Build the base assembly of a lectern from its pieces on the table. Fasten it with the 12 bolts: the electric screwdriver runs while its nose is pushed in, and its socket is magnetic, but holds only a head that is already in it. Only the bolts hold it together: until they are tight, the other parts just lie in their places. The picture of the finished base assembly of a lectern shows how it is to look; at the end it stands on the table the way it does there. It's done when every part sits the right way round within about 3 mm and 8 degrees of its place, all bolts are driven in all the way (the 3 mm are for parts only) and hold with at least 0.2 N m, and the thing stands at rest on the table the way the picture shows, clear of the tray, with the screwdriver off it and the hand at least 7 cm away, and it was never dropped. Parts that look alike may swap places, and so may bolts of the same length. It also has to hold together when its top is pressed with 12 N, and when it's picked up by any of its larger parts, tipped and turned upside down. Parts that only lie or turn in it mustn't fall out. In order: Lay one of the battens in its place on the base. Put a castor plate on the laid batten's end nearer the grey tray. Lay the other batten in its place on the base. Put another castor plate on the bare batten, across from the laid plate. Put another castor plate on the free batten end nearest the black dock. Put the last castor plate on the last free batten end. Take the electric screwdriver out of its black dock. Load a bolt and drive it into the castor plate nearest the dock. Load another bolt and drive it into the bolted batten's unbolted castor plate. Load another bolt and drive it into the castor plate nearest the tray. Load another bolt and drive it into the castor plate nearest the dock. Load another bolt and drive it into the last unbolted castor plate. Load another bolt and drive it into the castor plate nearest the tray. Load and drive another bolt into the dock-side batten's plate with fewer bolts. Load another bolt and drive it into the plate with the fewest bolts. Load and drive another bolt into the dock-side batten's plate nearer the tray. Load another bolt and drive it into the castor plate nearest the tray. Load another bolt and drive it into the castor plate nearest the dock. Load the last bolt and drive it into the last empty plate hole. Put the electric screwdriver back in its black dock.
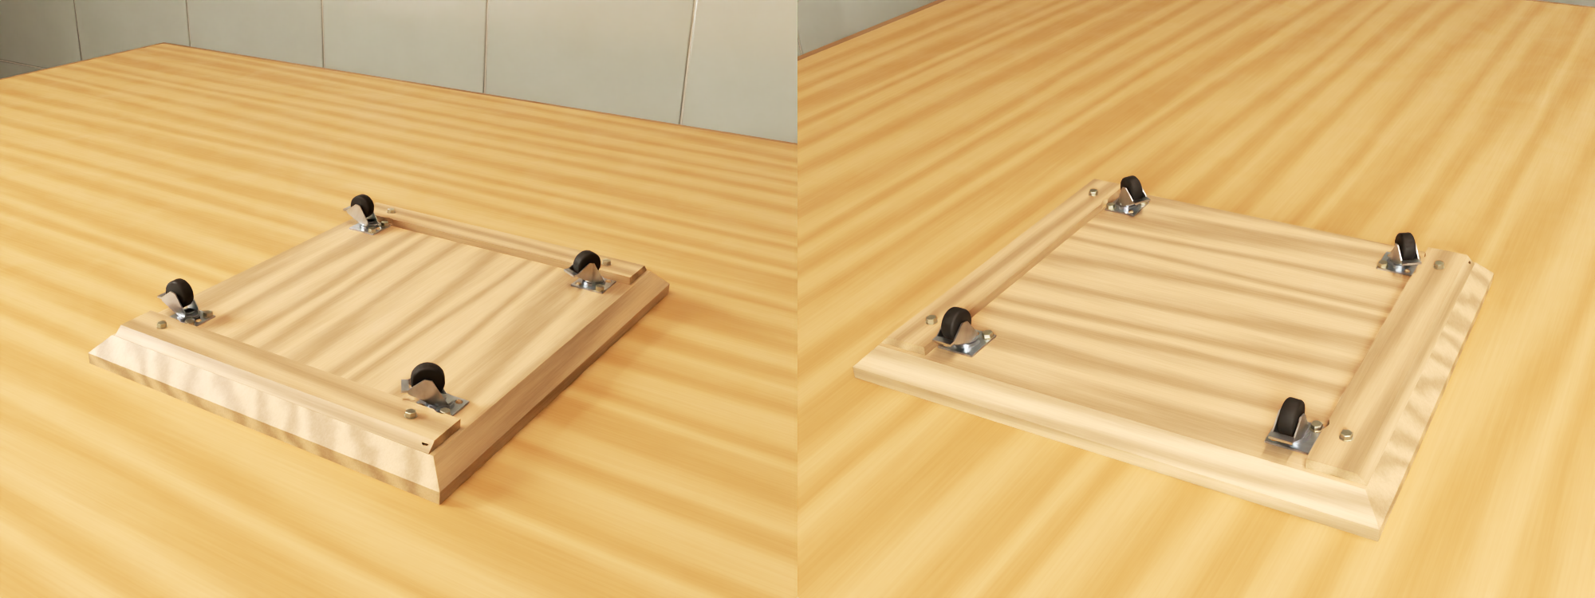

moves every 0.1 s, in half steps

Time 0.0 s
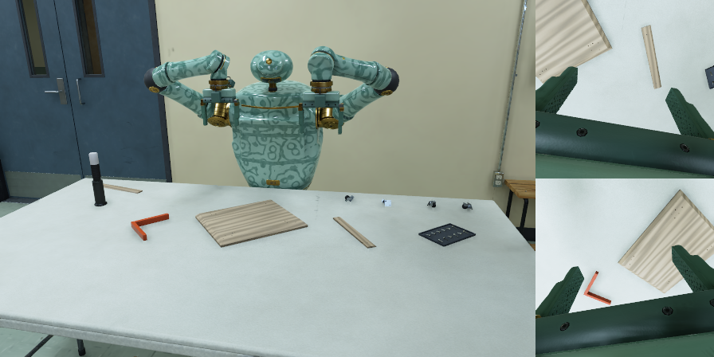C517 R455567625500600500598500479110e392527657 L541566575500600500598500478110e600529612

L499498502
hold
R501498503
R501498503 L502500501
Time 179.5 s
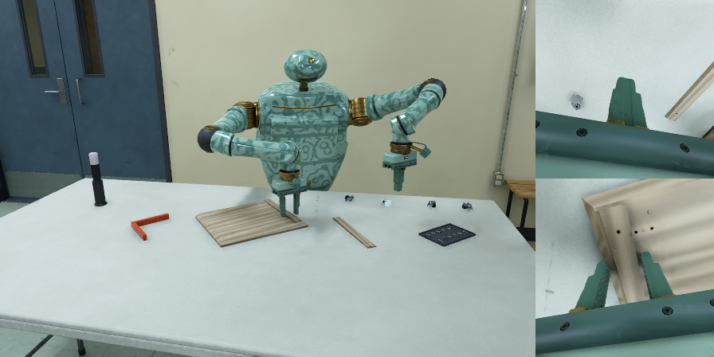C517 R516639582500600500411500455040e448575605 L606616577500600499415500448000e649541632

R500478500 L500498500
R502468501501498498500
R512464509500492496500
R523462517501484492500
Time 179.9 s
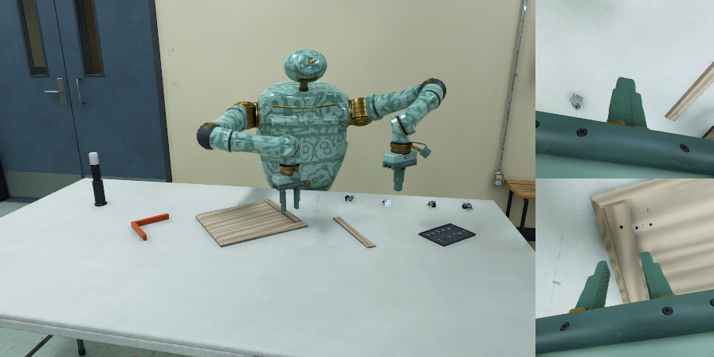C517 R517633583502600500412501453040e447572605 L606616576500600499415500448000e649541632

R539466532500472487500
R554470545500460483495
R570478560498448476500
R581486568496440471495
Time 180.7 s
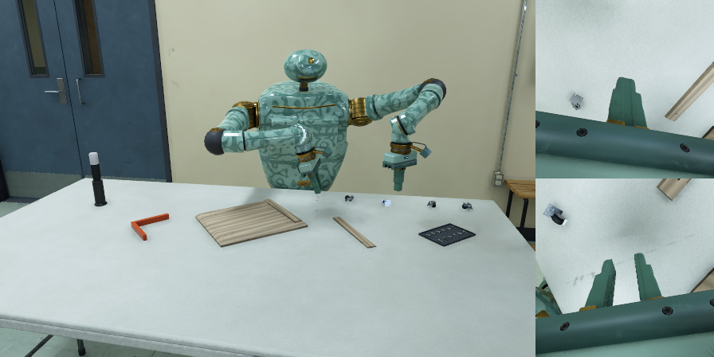C517 R546626608535593506474516405025e455578603 L606616576500600499415500448000e649541632

R587506571481442465500
R579512563481450470500
R568520553486460475500
R556524540488472481503
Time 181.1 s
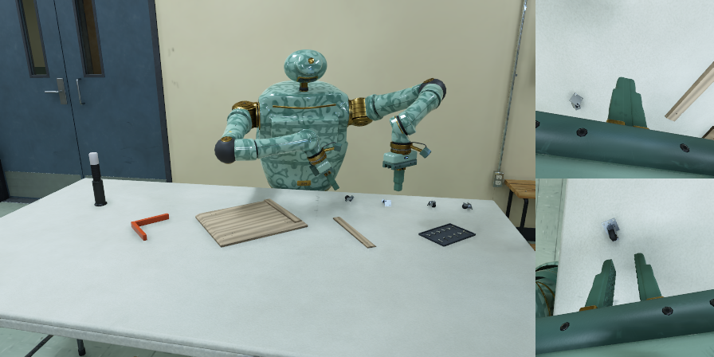C517 R563628621552585511513505401025e463586603 L606616576500600499415500448000e649541632

R538524525492482488500
R524522515496492494495
R512516507499498497500
R505508504
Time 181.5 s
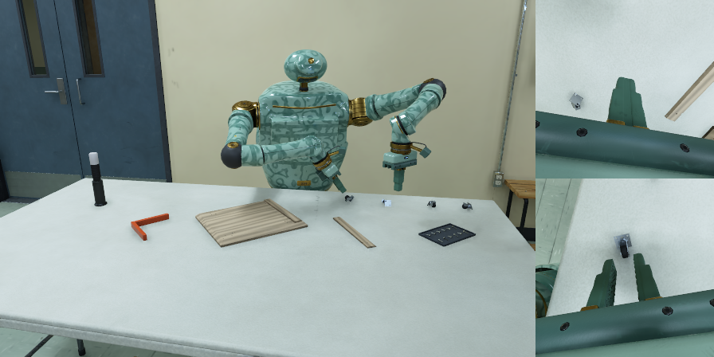C517 R569633625555582512522500402023e468590604 L606616576500600499415500448000e649541632

hold
hold
R500500500
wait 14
R504506501
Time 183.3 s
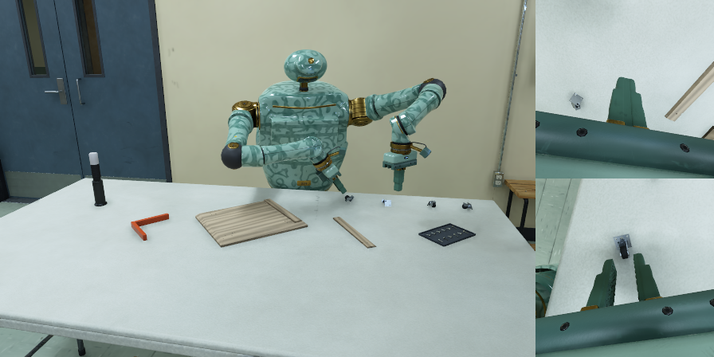C517 R569633625556582512522500402023e468590604 L606616576500600499415500448000e649541632

R509516503
R515528506501500498500
R521534506501502498500
R521532506
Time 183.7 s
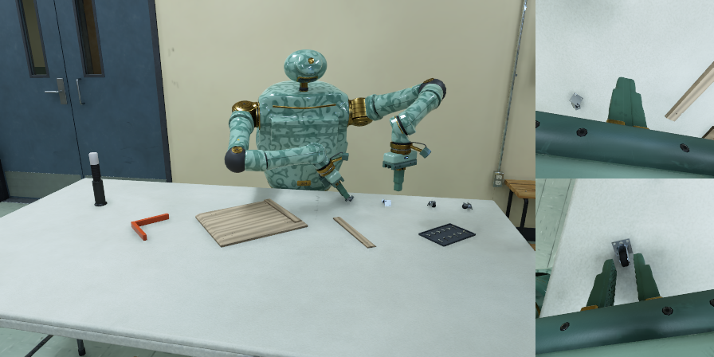C517 R573640626556582513521501402023e470594605 L606616576500600499415500448000e649541632

R515522506
R508510503
R504504501
hold
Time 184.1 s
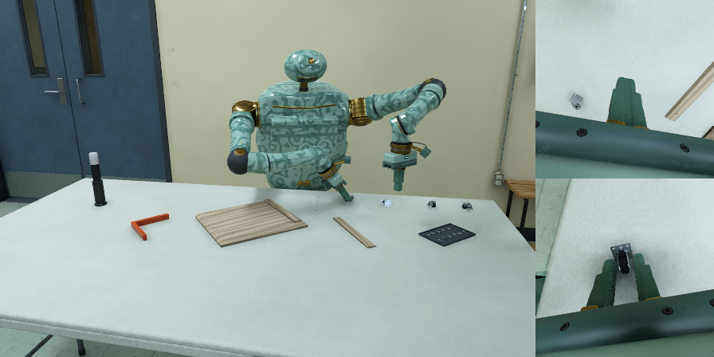C517 R575642626556582512521501402023e473596606 L606616576500600499415500448000e649541632

hold
R499498502500500500477
hold
hold
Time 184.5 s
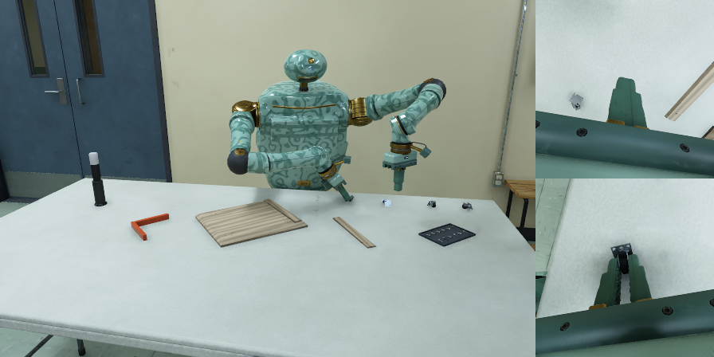C517 R575642626556582512521501402011e473596606 L606616576500600499415500448000e649541632

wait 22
R500494500
R498486499498498499500
R492474493493494502500
R484464486486488503500
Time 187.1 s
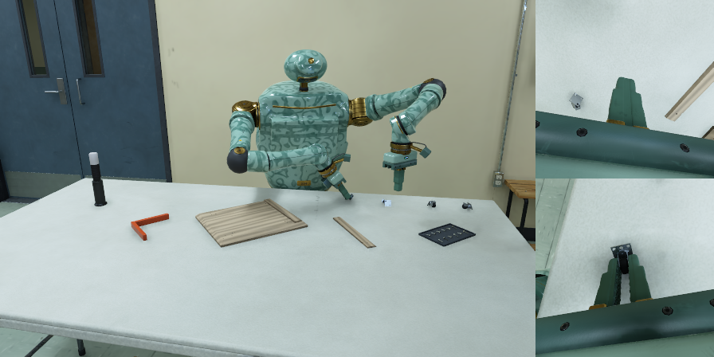C517 R574639625556582512523498403011e472594605 L606616576500600499415500448000e649541632

R473452475476478506500
R462444465469470508500
R448444451461458513500
R437450440453450517500
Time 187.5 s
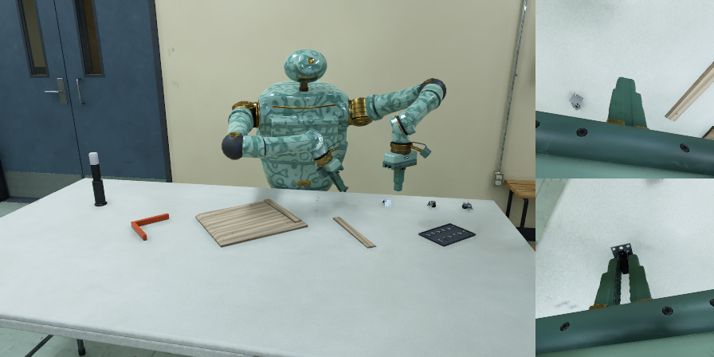C517 R566628618549587504544479413011e468578601 L606616576500600499415500448000e649541632

R427464432453444519500
R420478428454442521500
R417490420457440525500
R415498417460438528500
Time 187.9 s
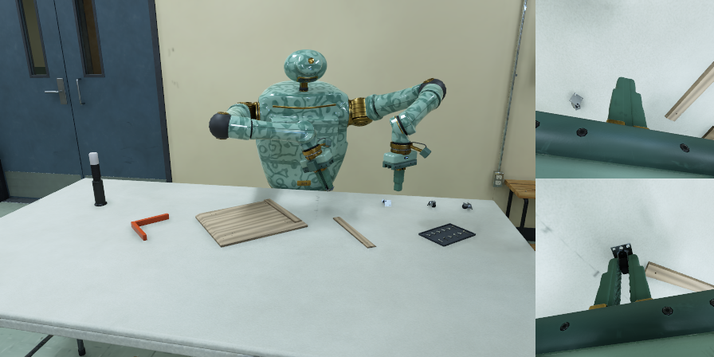C517 R552623604540591492574463444011e458561602 L606616576500600499415500448000e649541632

R415502417465438530500
R414504421467438531500
R414502421472438530500
R417502420476440531500
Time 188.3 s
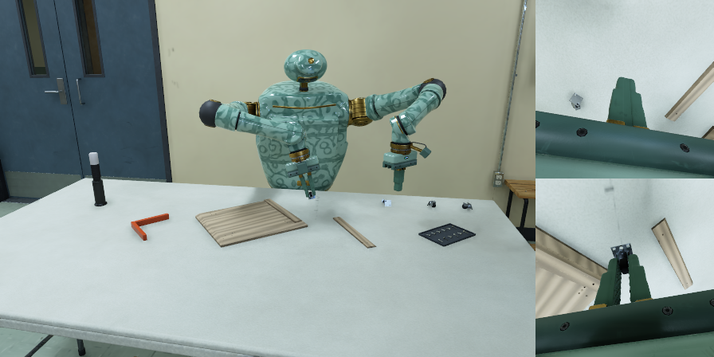C517 R533623584525595482597475500011e450552605 L606616576500600499415500448000e649541632

R423508427481444529500
R430516436484450526500
R444526449488460521500
R460530464492472516500
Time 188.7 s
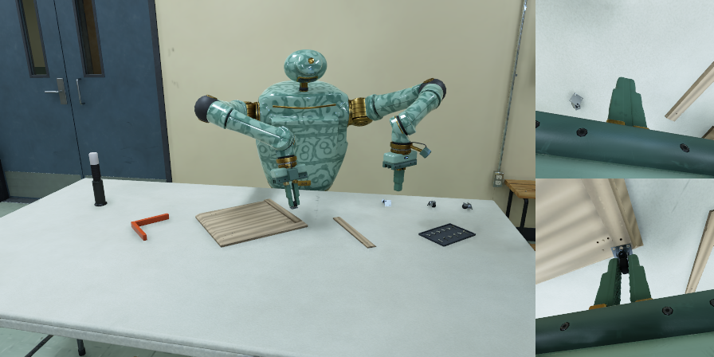C517 R520626571516596478594493534011e447549607 L606616576500600499415500448000e649541632

R476530478496484511500
R489526490498492506500
R495520496499496502500
R499512502
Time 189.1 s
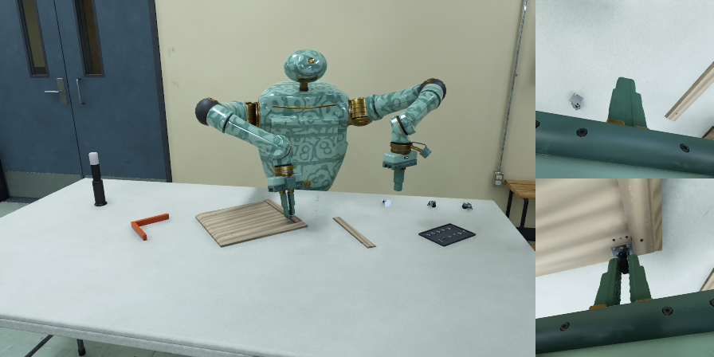C517 R515632567512597477589500545011e447551606 L606616576500600499415500448000e649541632

hold
hold
R500500500
hold
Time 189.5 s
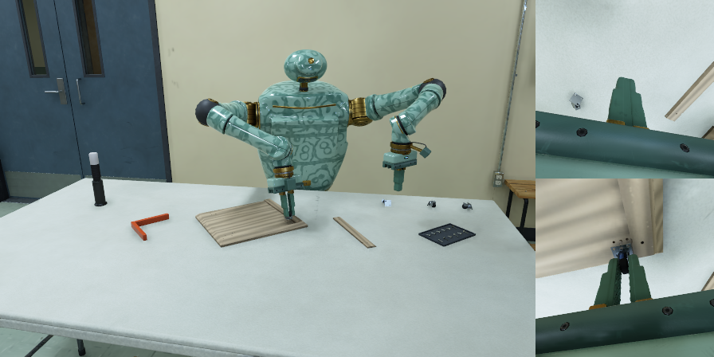C517 R515633567512597477589500545011e447552606 L606616576500600499415500448000e649541632

hold
R499498502
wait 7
R500502500
R500506500
R500508500
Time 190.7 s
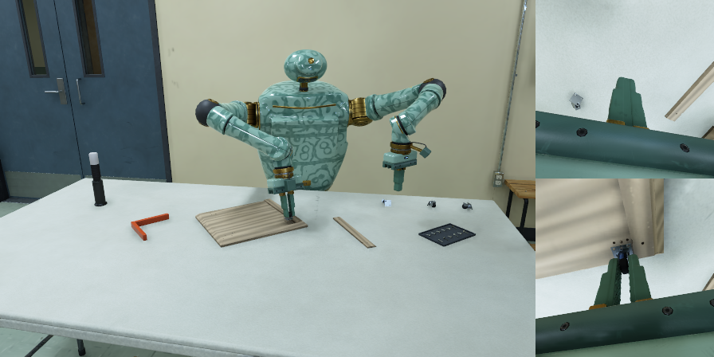C517 R515634567512597477589500545011e448552606 L606616576500600499415500448000e649541632

R500508500
R499508502
R501506503
R501504503
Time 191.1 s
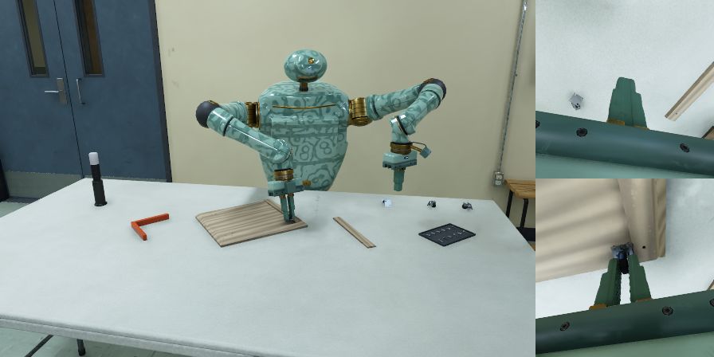C517 R515636567512597477589500545011e448553606 L606616576500600499415500448000e649541632

hold
R499502502
hold
R500504500
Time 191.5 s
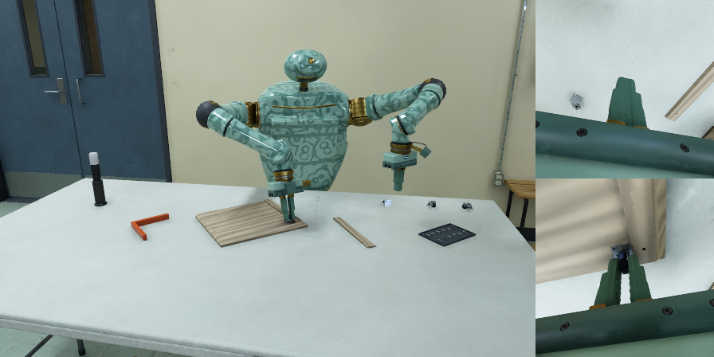C517 R515636567512597477589500545011e448554606 L606616576500600499415500448000e649541632

R500502500
R500498500
hold
hold
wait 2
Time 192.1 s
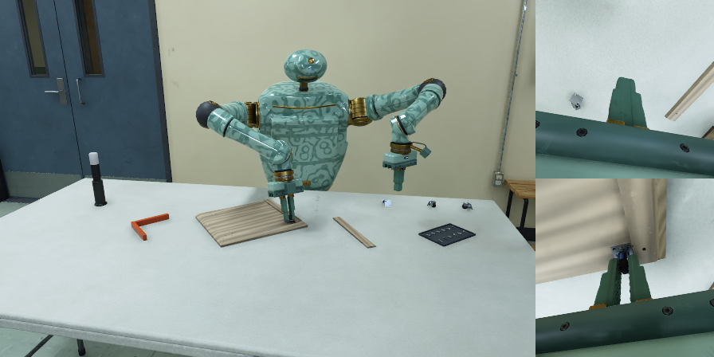C517 R515637567512597477589500545011e448554606 L606616576500600499415500448000e649541632

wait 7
R499500502500500500514
R499500502500500500509
hold
hold
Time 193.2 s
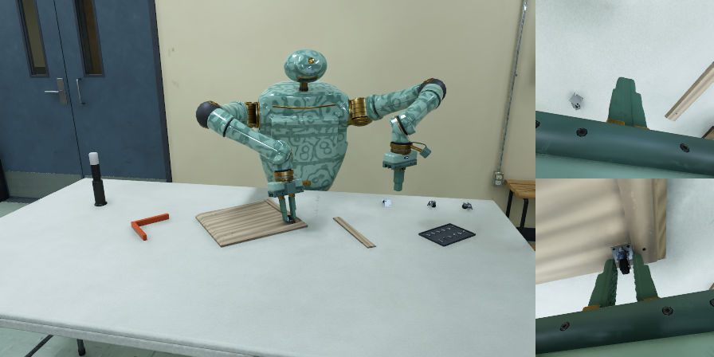C517 R515637567512597477589500545020e448554606 L606616576500600499415500448000e649541632

hold
R502498501
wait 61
R499498502
R497492503
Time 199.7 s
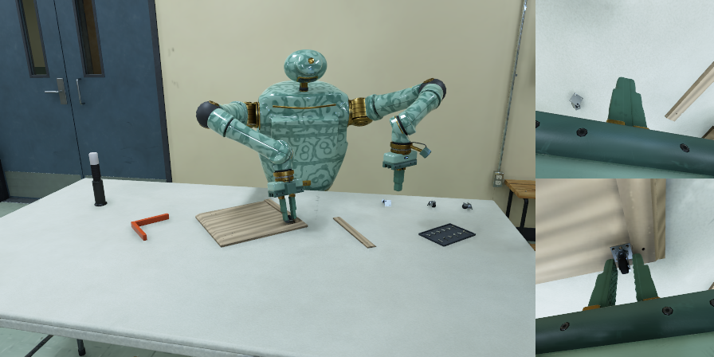C517 R515637567512597477589500545020e448554606 L606616576500600499415500448000e649541632

R497484503
R499472504
R500462506
R500456506
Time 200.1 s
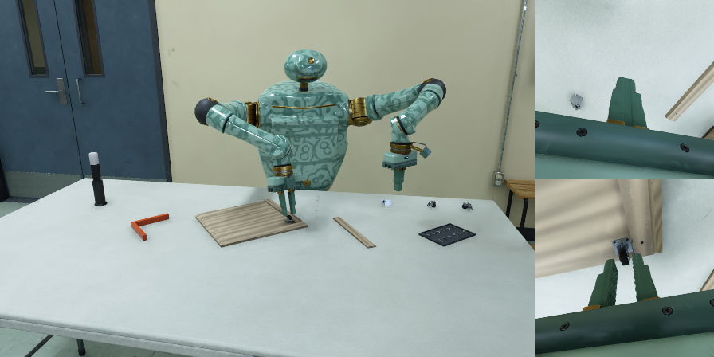C517 R515631568512597477589500545020e447550607 L606616576500600499415500448000e649541632

R498458506
R499468504
R499482502
R500492500
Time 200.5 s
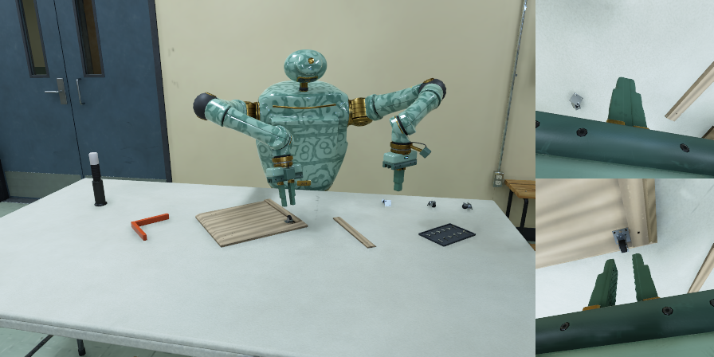C517 R515625568512597477589500545020e446547608 L606616576500600499415500448000e649541632

hold
hold
hold
hold
B501505500
